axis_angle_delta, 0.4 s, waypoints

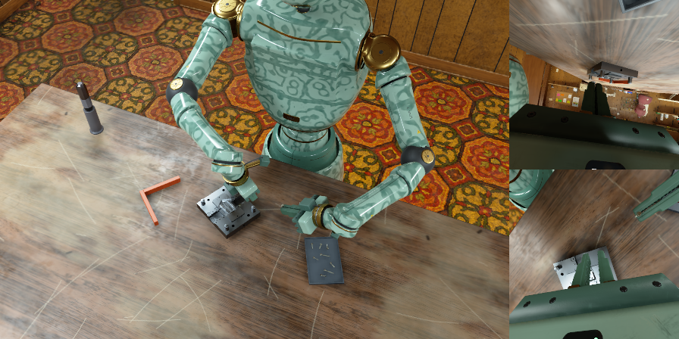R 516 15 93, -29 16 -94, 55 84 -2, 15. L 517 127 79, -17 -85 -50, 97 -22 5, 2. Base. Camera 1304 406 1279, -57 -27 -77, -41 91 -2

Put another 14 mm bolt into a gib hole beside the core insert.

right position: -0.4 2.7 1.2; rotation: 0.07 -0.07 -1.00 29.9
left position: -0.7 -2.4 0.1; rotation: -0.11 0.94 0.31 3.3; gripper: 0.0
base: 0.0 0.0 0.0
